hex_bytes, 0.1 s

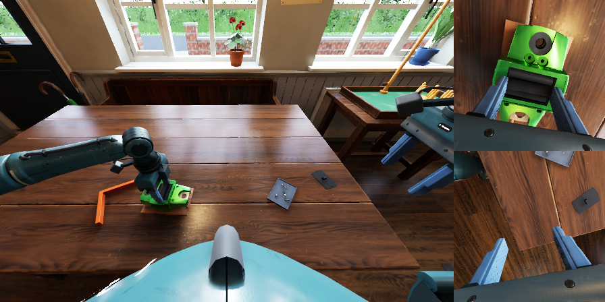R 349 235 188, 0 100 0, 7 0 100, 63. L -219 449 287, 0 100 -1, 5 1 100, 59. Base. Head 0 43. Camera 519, 0 68 73, 100 0 0

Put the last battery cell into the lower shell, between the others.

8008008008008008006C88067FF8067FB8077FA55A800800800800800
